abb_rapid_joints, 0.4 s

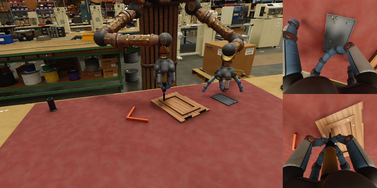R joints 45 72 -96 108 71 -91 19, 625 -162 139, -1 -1 -100, 71 70 -1, 24, tips 0 -22 178, 24 -4 178, 6 21 177, -19 4 178. L joints 58 55 -94 105 54 -96 -151, 623 256 49, 0 1 -100, 96 -29 0, 0, tips 0 7 162, 123 0 173, 0 -8 162, -124 0 173. Torso joints 360. Base. Camera 1595 -454 589, -89 13 -44, 17 98 -5
T_ROB_R: MoveAbsJ [45.5,71.9,-95.9,108.4,71.3,-90.8,19.1], vmax, fine, tool0;
T_ROB_R: g_MoveTo 23.8;
T_ROB_R: Set_thumb [0.0,-22.2,178.4];
T_ROB_R: Set_index [24.2,-4.1,178.1];
T_ROB_R: Set_middle [5.6,21.2,177.3];
T_ROB_R: Set_ring [-18.7,4.4,177.5];
T_ROB_L: MoveAbsJ [58.0,54.8,-93.6,104.7,54.5,-95.6,-150.7], vmax, fine, tool0;
T_ROB_L: g_MoveTo 0.0;
T_ROB_L: Set_thumb [0.0,7.3,161.6];
T_ROB_L: Set_index [123.4,-0.3,173.1];
T_ROB_L: Set_middle [0.0,-8.0,161.5];
T_ROB_L: Set_ring [-124.2,0.0,172.6];
Set_torso [359.8];
Set_base [0.0,0.0,0.0];

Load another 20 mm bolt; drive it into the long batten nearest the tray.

T_ROB_R: MoveAbsJ [45.6,71.4,-96.6,108.1,70.6,-90.2,19.0], vmax, fine, tool0;
T_ROB_R: g_MoveTo 9.0;
T_ROB_R: Set_thumb [0.0,4.5,161.5];
T_ROB_R: Set_index [-14.3,0.0,152.9];
T_ROB_R: Set_middle [-0.5,-15.0,152.3];
T_ROB_R: Set_ring [17.2,-0.2,151.0];
T_ROB_L: MoveAbsJ [57.1,56.9,-89.7,106.1,61.3,-98.7,-139.3], vmax, fine, tool0;
T_ROB_L: Set_thumb [0.0,5.7,160.5];
T_ROB_L: Set_index [123.5,-0.3,173.0];
T_ROB_L: Set_middle [0.0,-5.8,160.1];
T_ROB_L: Set_ring [-124.1,0.0,172.6];
